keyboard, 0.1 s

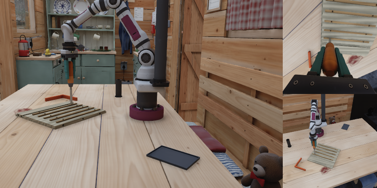R -367 215 1340, 0 100 0, -57 0 -82, 30. Camera 1149, 1 22 98, 100 -2 0

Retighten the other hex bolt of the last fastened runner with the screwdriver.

> x29
